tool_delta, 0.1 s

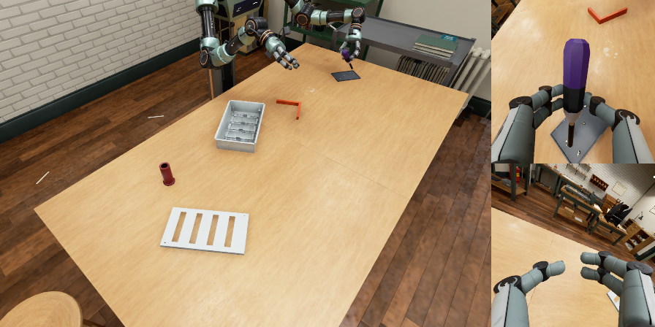R 180 514 986, 61 36 -71, -53 -49 -70, 20, tips 0 -19 129, 12 18 131, -12 18 131. L 569 739 1532, -25 71 -66, -80 23 55, 24, tips 0 22 145, 12 -20 146, -12 -20 146. Base. Camera 877, -1 72 69, 100 1 0

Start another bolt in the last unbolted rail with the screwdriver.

R500500499500500500500t500501500i500500500m500500500 L503516510483488506485t500477491i500520492m500518493 B500500500
